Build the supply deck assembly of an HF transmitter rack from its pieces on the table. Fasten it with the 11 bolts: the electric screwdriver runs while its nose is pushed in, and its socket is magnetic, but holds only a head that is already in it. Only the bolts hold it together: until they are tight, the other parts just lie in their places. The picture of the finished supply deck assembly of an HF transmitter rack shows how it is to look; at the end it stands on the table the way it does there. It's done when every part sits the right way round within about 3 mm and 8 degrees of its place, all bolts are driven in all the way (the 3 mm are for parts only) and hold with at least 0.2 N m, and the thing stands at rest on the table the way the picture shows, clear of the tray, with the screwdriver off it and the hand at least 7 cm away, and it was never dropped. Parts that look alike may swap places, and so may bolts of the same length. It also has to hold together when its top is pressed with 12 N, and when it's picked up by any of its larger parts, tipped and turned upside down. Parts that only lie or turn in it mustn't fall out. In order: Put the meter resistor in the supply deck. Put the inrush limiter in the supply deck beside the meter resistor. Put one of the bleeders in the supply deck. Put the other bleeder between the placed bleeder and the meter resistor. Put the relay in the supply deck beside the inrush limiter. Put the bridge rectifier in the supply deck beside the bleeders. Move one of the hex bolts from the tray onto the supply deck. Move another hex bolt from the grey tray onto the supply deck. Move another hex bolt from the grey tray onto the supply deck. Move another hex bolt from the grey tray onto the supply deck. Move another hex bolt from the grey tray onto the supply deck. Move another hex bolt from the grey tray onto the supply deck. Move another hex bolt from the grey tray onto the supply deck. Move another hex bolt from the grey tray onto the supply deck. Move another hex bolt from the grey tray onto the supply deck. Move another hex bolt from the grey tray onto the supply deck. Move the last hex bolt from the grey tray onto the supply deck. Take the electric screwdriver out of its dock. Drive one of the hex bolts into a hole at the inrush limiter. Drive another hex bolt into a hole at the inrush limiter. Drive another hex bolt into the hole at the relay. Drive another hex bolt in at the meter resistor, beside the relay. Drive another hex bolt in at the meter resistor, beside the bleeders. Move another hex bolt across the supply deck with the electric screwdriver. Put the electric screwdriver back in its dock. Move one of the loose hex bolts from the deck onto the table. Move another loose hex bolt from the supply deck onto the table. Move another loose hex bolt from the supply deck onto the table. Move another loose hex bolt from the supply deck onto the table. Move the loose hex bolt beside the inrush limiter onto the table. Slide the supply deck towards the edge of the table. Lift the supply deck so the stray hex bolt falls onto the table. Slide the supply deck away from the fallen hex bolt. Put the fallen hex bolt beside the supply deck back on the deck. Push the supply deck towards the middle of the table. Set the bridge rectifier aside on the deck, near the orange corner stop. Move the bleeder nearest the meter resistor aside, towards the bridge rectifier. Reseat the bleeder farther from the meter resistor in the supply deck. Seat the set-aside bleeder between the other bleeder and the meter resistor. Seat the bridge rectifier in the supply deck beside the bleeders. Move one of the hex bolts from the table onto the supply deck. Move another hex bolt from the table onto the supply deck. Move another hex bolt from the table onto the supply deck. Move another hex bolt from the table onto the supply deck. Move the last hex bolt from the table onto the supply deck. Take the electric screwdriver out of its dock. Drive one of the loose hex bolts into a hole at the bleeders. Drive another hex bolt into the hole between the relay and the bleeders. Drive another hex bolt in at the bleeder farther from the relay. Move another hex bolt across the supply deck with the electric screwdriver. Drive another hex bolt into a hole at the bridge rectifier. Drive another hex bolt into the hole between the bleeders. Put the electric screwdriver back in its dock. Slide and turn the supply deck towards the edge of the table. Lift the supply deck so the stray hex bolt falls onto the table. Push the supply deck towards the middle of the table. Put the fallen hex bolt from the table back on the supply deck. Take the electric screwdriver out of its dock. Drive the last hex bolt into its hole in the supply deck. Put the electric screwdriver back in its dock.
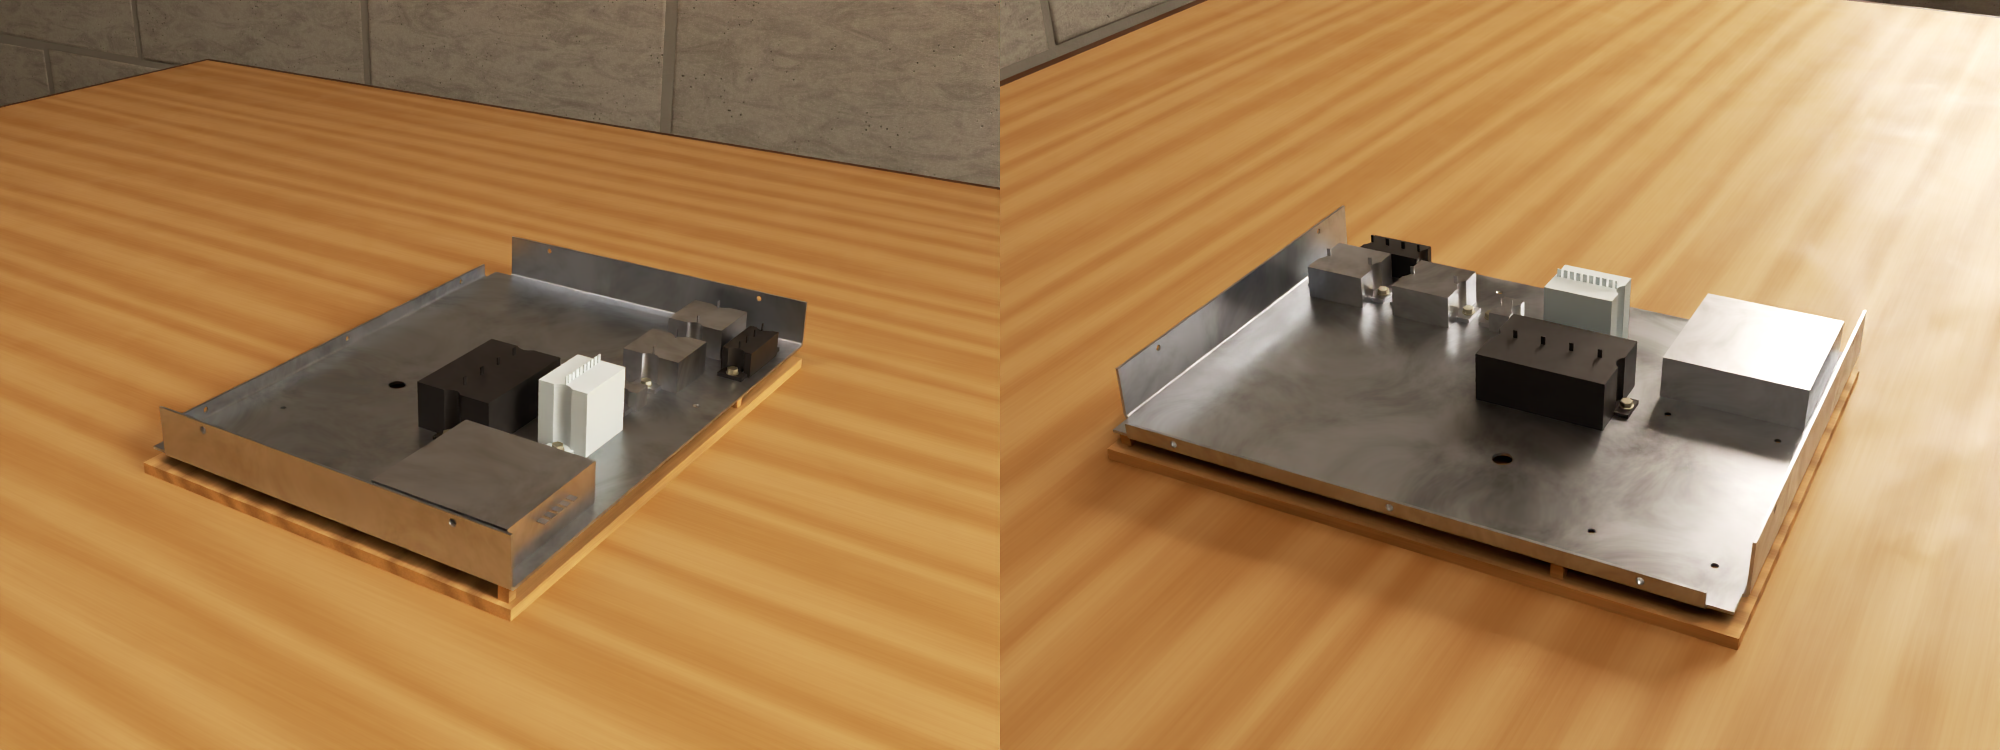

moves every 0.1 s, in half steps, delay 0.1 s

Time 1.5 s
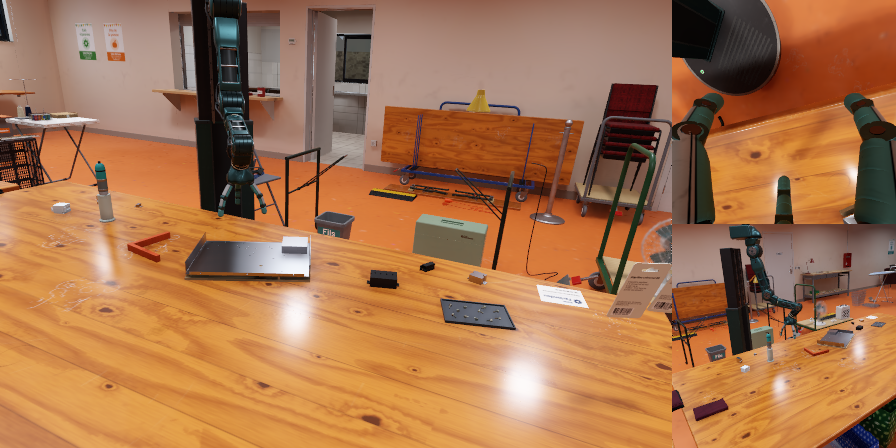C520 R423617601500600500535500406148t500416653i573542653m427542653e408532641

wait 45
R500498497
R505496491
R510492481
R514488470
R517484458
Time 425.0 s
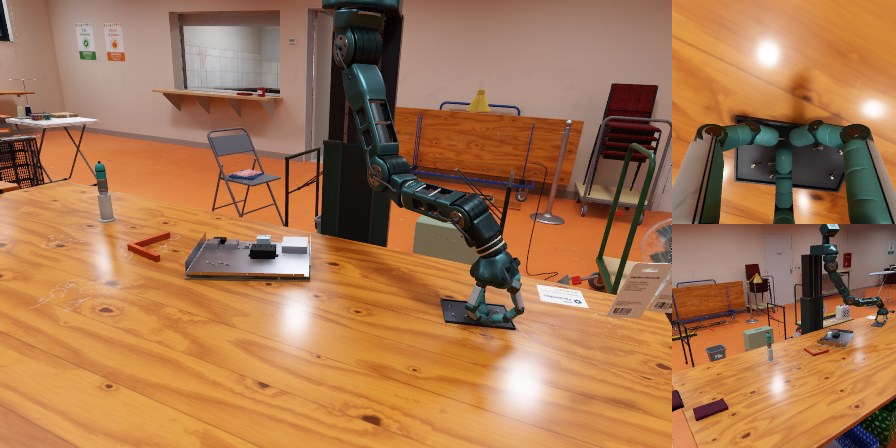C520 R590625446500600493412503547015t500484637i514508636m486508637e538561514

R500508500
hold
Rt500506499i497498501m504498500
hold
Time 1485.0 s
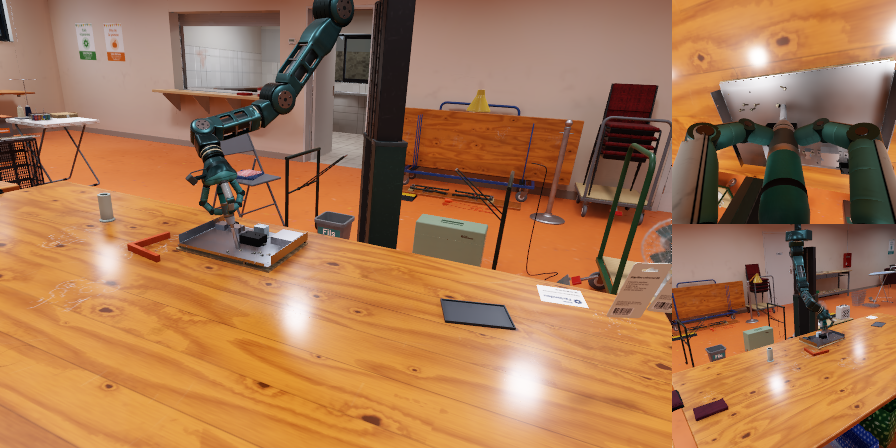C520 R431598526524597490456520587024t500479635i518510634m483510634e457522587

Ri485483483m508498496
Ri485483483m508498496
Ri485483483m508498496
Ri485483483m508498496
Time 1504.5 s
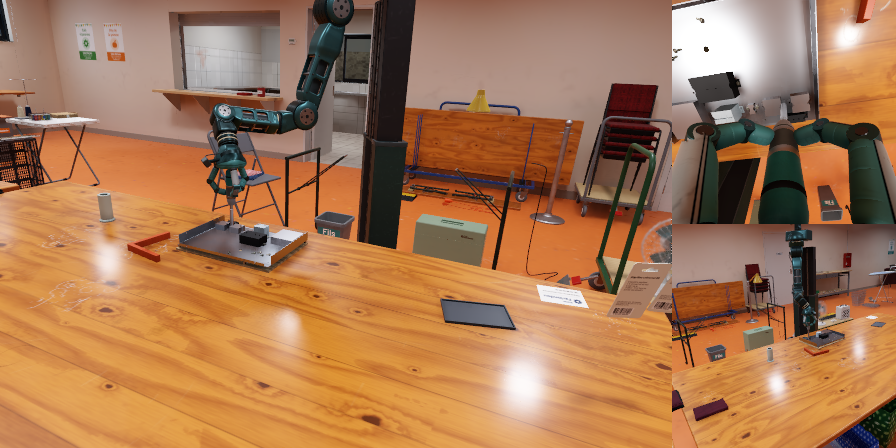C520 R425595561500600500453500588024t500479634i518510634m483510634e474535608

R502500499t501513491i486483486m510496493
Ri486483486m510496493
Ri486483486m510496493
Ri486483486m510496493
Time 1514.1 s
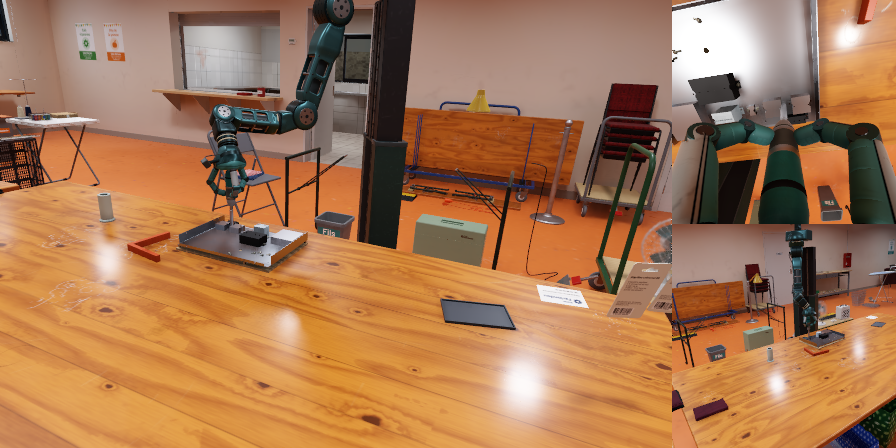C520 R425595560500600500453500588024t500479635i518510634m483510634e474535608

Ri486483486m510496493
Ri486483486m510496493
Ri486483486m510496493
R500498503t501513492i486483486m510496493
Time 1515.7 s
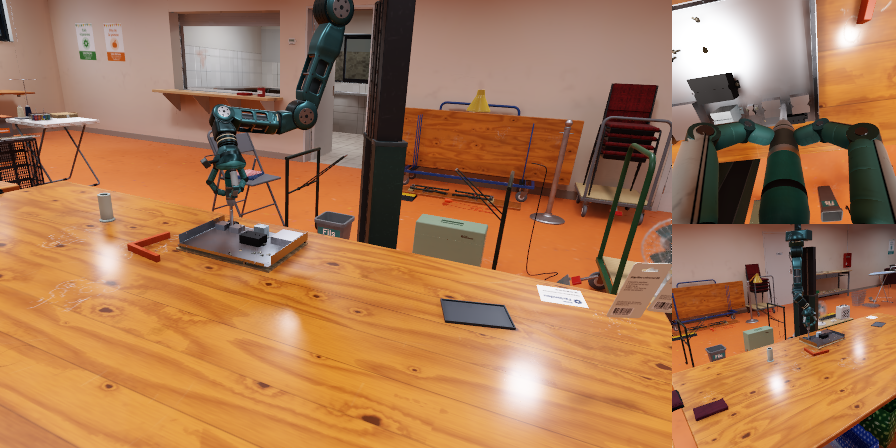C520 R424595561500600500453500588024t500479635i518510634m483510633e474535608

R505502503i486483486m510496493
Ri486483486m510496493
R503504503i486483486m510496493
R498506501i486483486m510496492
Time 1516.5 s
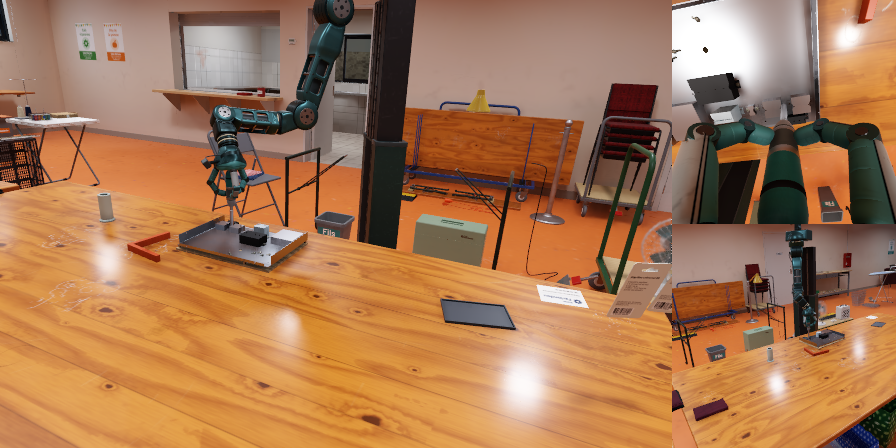C520 R425596561500600499453501588024t500479635i518510634m483510633e474535608

R506506501i487484487m510496493
R504506502i487484488m510496493
R503506503i488484488m510496493
R501508504i488484488m510496493
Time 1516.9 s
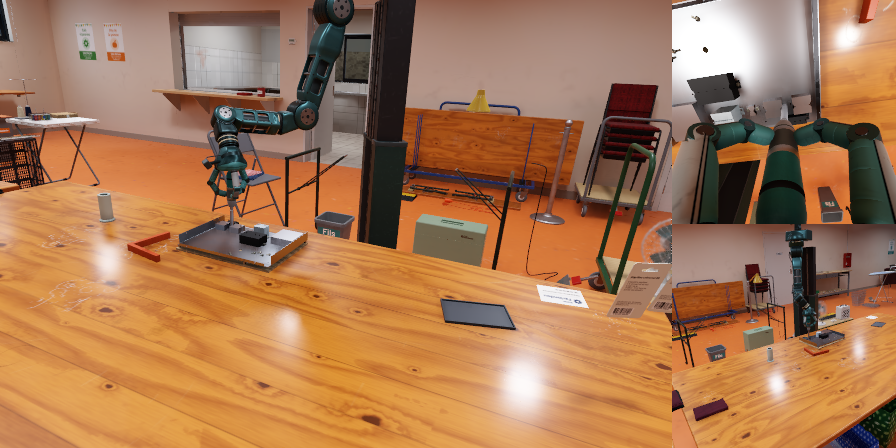C520 R425596561500600500453500588024t500479635i518510634m483510633e475536608

R498508504i487484487m510496493
R498508501i487483487m510496493
R499508498i487484487m510496493
Ri487484488m510496493
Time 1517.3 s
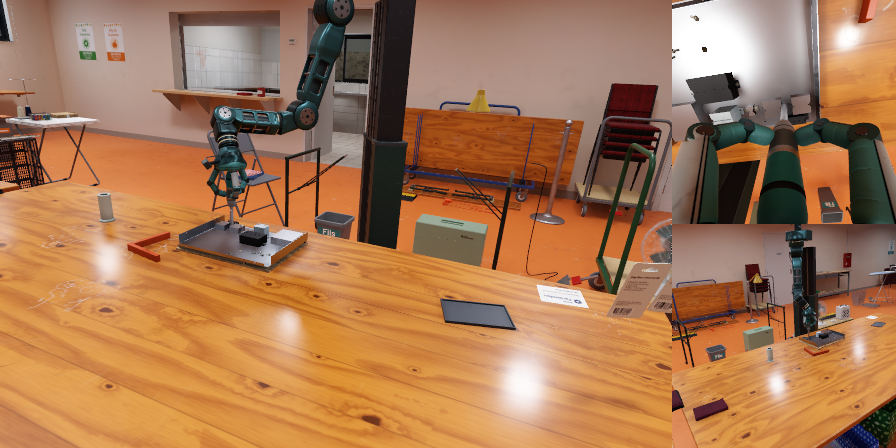C520 R425596561500600499453501588024t500479634i518510634m483510633e474535608

R502508499i487484488m510496493
Ri487484488m510496493
Ri487484488m510496493
Ri487484488m510496494
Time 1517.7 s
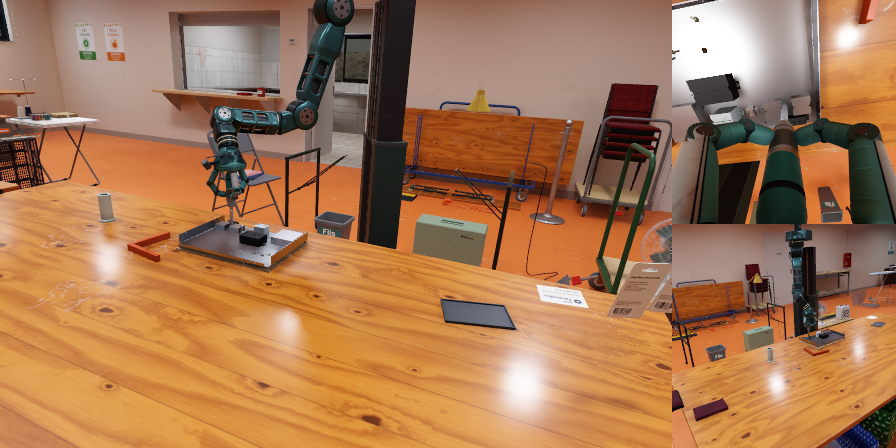C520 R425596561500600500453500588024t500479634i518510633m483510633e474535608

Ri487484488m510496494
Ri487484487m510496493
Ri487484487m510496493
Ri487484488m510496494
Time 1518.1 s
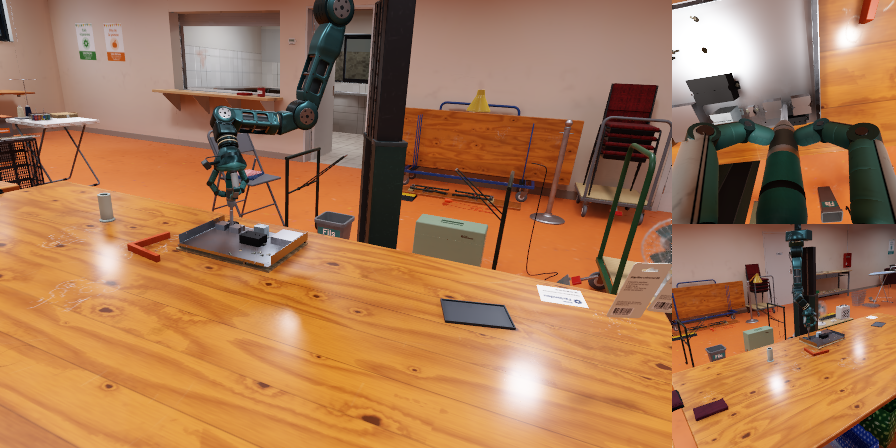C520 R425596561500600500453500588024t500479634i518510633m483510633e474535608

Ri488484488m510496493
R501506502i488484488m510496493
R501502502i487484488m510496494
R501502502t501513491i487484487m510496493
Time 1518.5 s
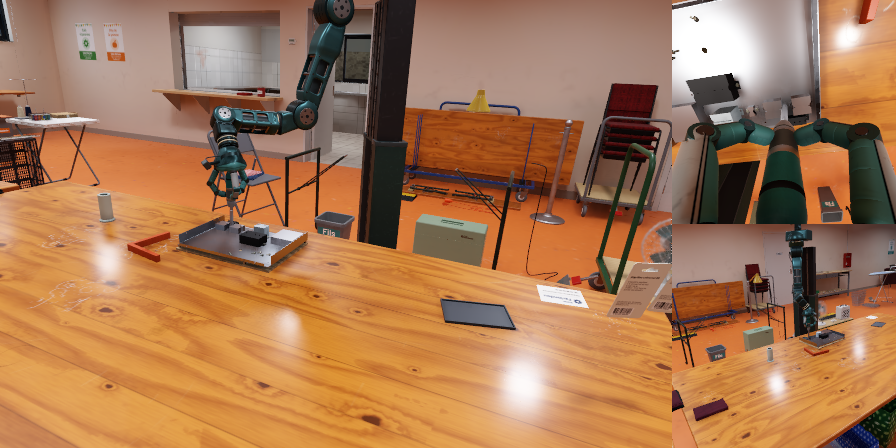C520 R425596561500600500453500588024t500479634i518510633m483510633e474535608

R500500500i487484487m510496493
Ri487484487m510496493
Ri487484487m510496493
Ri487484487m510496493
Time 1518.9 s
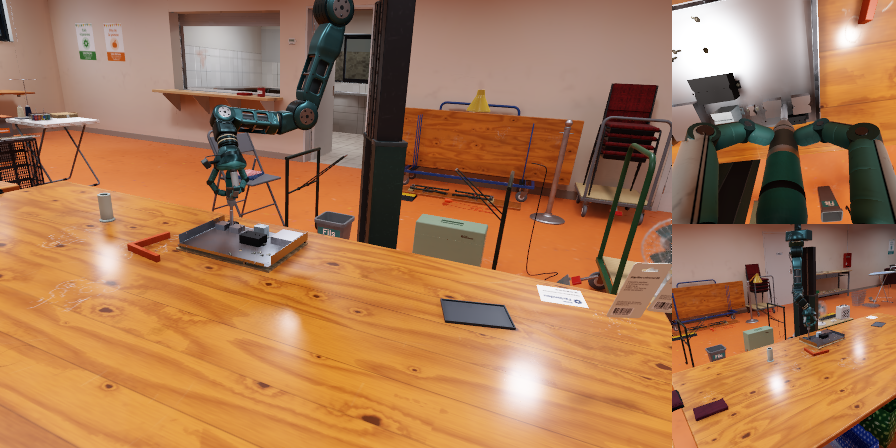C520 R425596561500600500453500588024t500479634i518510633m483510633e474535608

Ri487484487m510496493
Ri487484487m510496493
Ri487484487m510496493
Ri487484487m510496493
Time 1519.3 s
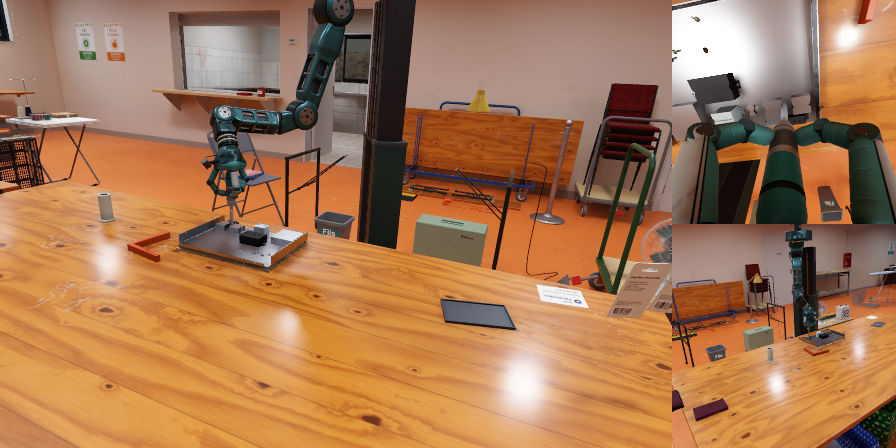C520 R425596561500600500453500588024t500479634i518510633m483510633e474535608

R500504503i487484487m510496493
Ri487484487m510496493
R500506500i487484487m510496493
R502508499i487484487m510496493
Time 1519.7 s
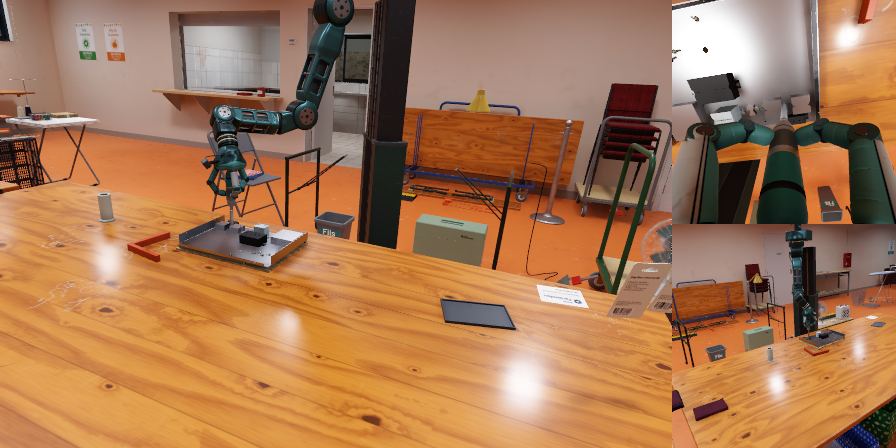C520 R425596561500600500453500588024t500479634i518510633m483510633e474535608

R502508499i487484487m510496493
R503508500i487484488m510496494
R503508500i487484488m510496493
R503508503i487484488m510496493
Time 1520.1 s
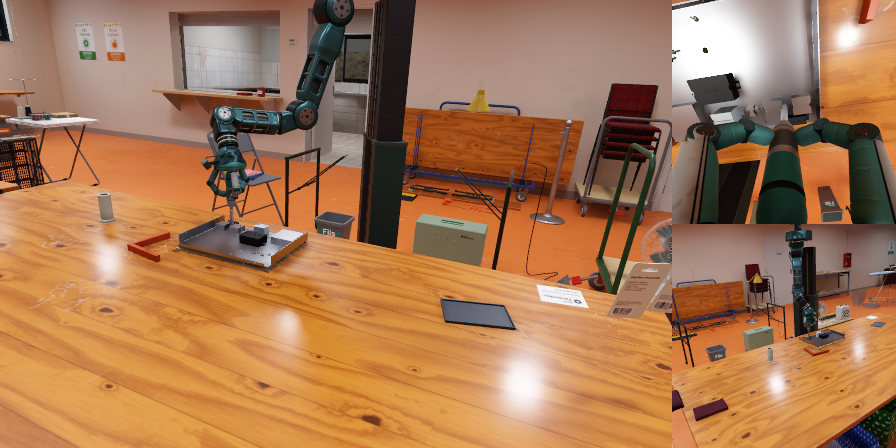C520 R425596561500600500453500588024t500479634i518510633m483510633e474535608

R500508503i487484488m510496493
R498508504i488484488m510496493
R497506503i487484488m510496493
R496506501i487484488m510496494
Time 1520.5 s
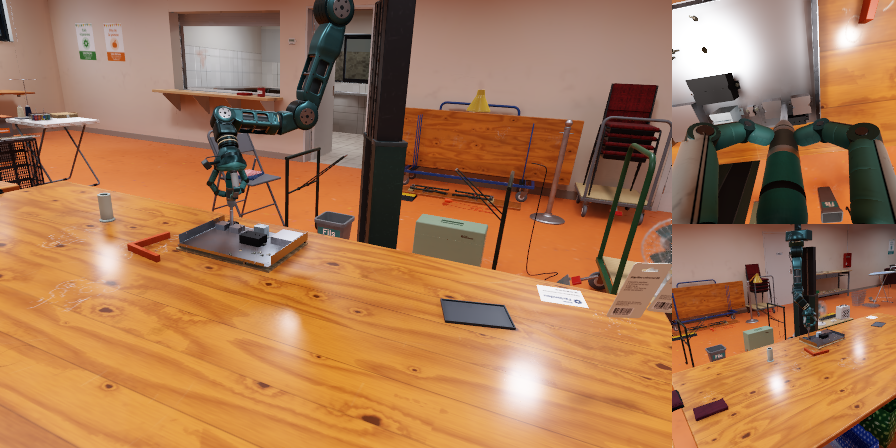C520 R425596561500600499453500588024t500479634i518510633m483510633e474535608

R497508500i487484488m510496494
R500508497i487484488m510496494
R503508497i486484487m510496494
R504508502i487484487m510496493
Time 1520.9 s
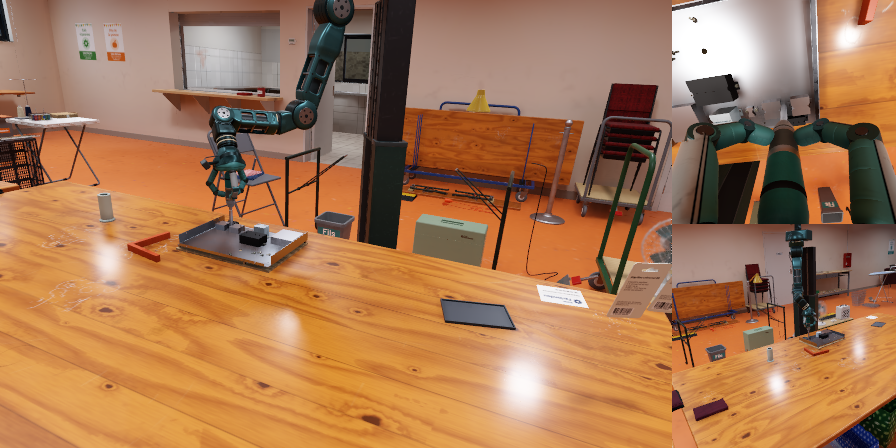C520 R424596560500600499453501588024t500479634i518510633m483510633e473535607

R504508505i487484488m510496494
Ri487484488m510496494
R503510503i487484488m510496494
Ri487484488m510496494
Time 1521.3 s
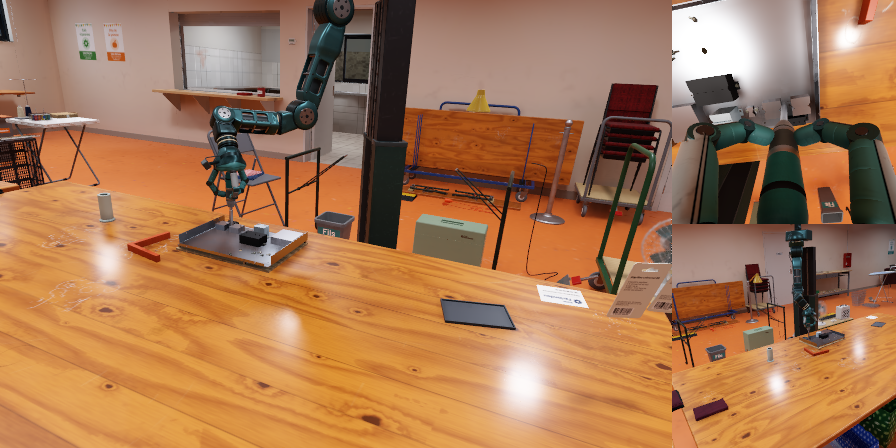C520 R424596561500600499453500588024t500479634i518510633m483510633e474535608

Ri487484488m510496494
Ri487484488m510496494
Ri487484488m510496494
R501504502i487484488m510496494
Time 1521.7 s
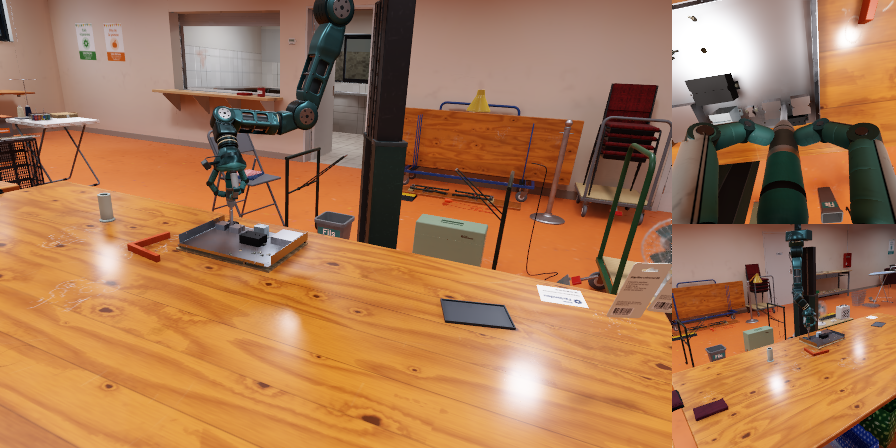C520 R425596561500600499453500588024t500479634i518510633m483510633e474535608

R501500502i487484487m510496493
R501498502i487484487m510496493
Ri487484487m510496494
R500502500i486484487m510496494
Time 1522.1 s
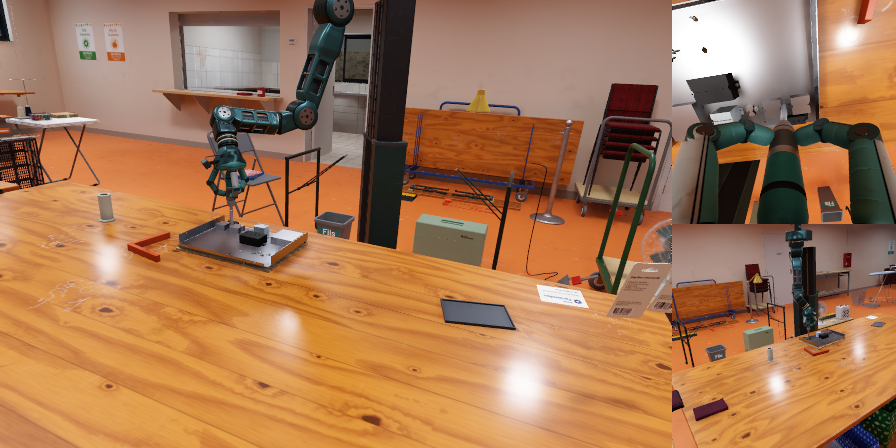C520 R425596561500600500453500588024t500479634i518510633m483510633e474535608

Ri486484487m510496494
Ri487484487m510496494
Ri487484487m510496494
Ri486484487m510496494
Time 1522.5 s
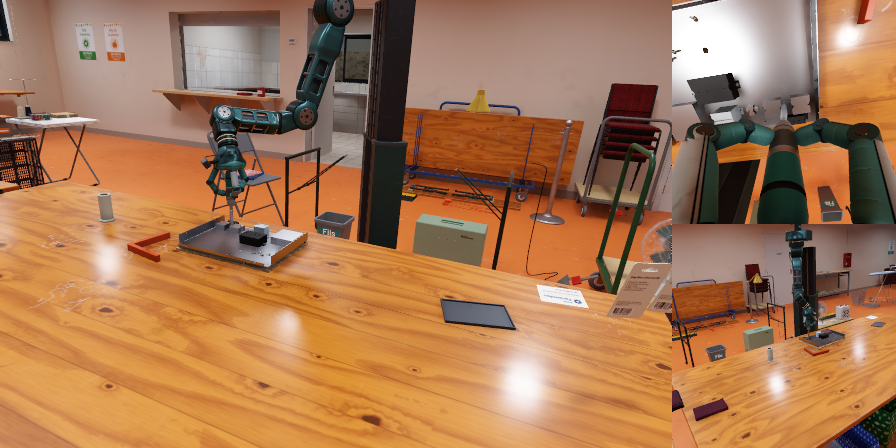C520 R425595561500600500453500588024t500479634i518510634m483510633e474535608

Ri486484487m510496494
Ri486484487m510496494
Ri487484487m510496494
Ri487484487m510496494
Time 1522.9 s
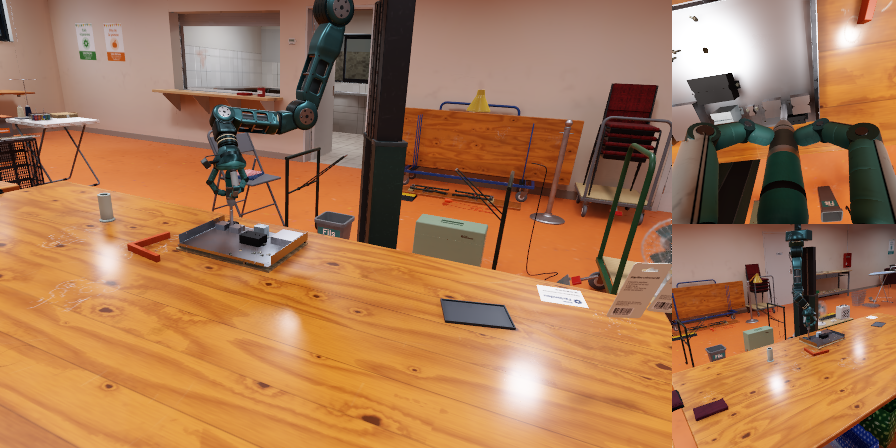C520 R425595561500600500453500588024t500479634i518510634m483510633e474535608

Ri486484487m510496494
Ri486484487m510496494
Ri486484487m510496494
Ri486484487m510496494
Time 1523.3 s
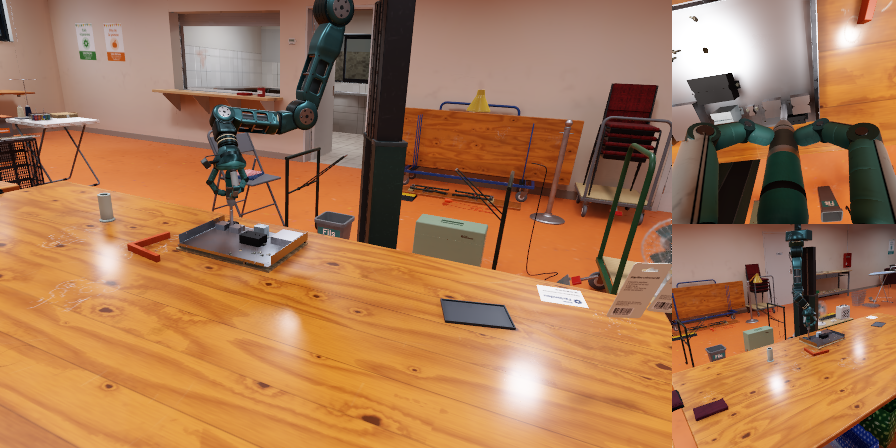C520 R425595561500600500453500588024t500479634i518510634m483510633e474535608

Ri486484487m510496494
Ri486484487m510496494
Ri486484487m510496494
Ri486484487m510496494
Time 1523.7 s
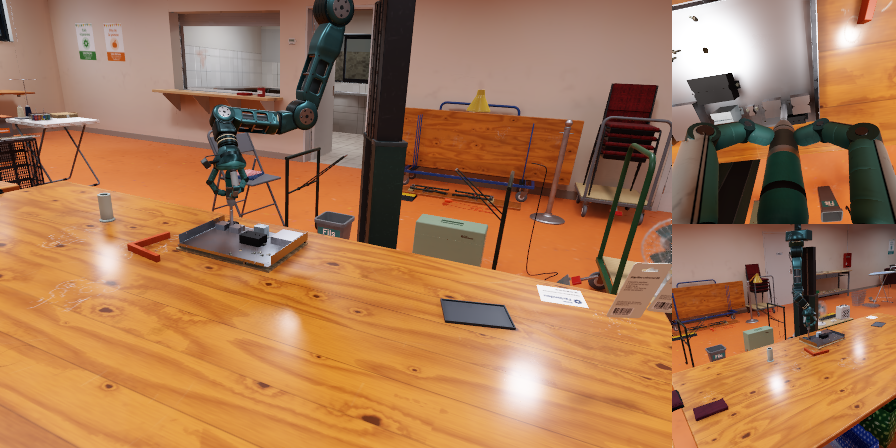C520 R425595561500600500453500588024t500479634i518510634m483510633e474535608

Ri486484487m510496494
Ri486484487m510496494
Ri486484487m510496494
Ri487484487m510496494
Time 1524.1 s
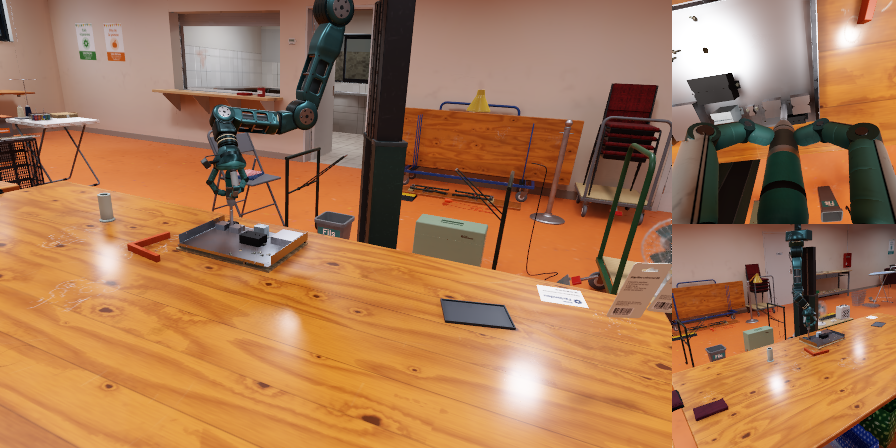C520 R425595561500600500453500588024t500479634i518510634m483510633e474535608

Ri487484487m510496494
Ri486484487m510496494
Ri486484487m510496494
Ri487484487m510496494
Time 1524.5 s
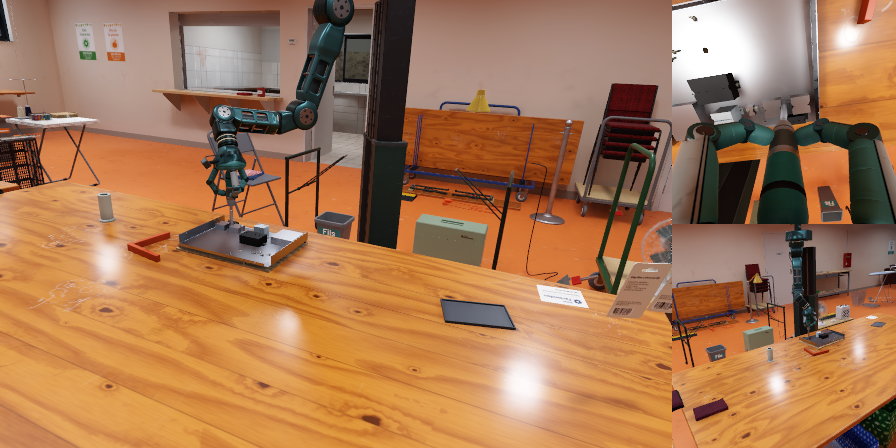C520 R425595561500600500453500588024t500479634i518510634m483510633e474535608

Ri487484487m510496494
Ri487484487m510496494
Ri487484487m510496494
Ri487484487m510496494
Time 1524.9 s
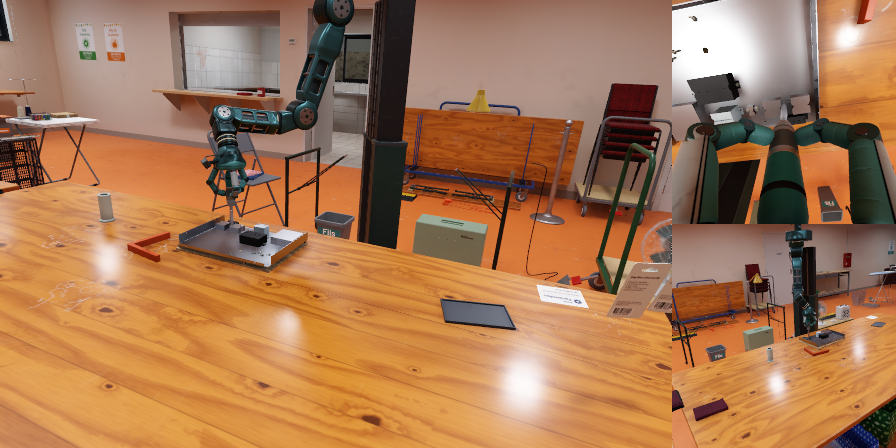C520 R425595561500600500453500588024t500479634i518510634m483510633e474535608

Ri487484487m510496494
Ri487484487m510496494
Ri487484487m510496494
Ri487484487m510496494
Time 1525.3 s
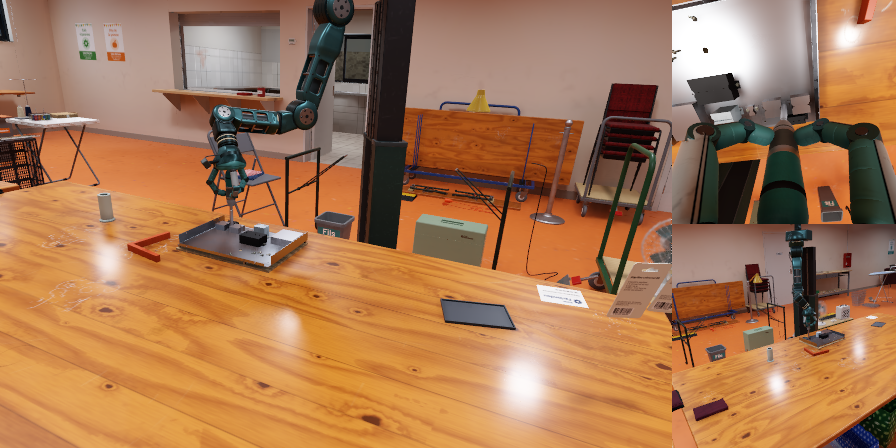C520 R425595561500600500453500588024t500479634i518510634m483510633e474535608

Ri487484487m510496494
Ri487484487m510496494
R503502500i487484487m510496494
R503500500i487484487m510496494
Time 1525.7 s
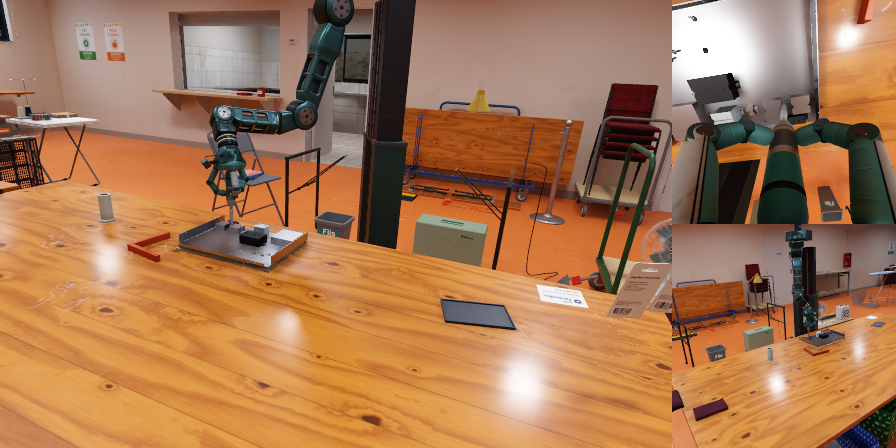C520 R425595561500600500453500588024t500479634i518510634m483510633e474535608

R503498500i487484487m510496494
R502496499i487484487m510496494
R500494497i487484487m511496494
Ri487484487m511496494
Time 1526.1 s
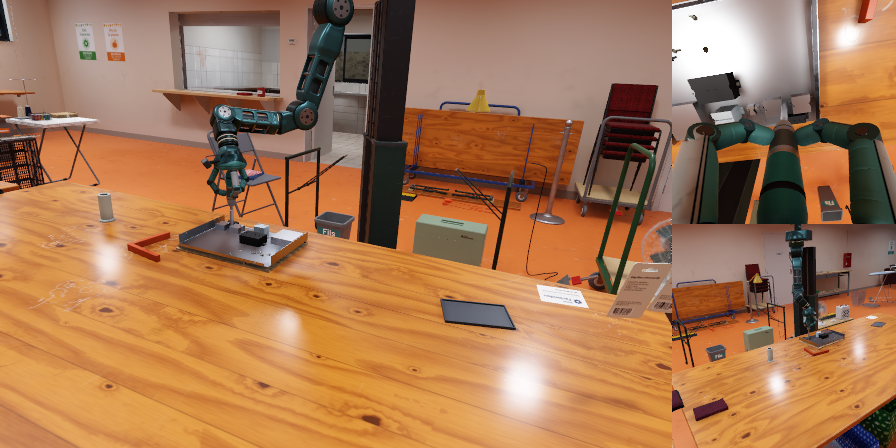C520 R425595561500600500453500588024t500479634i518510634m483510633e474536608

R500496500i487484487m511496494
Ri487484487m511496493
Ri487484487m511496493
Ri487484487m511496493
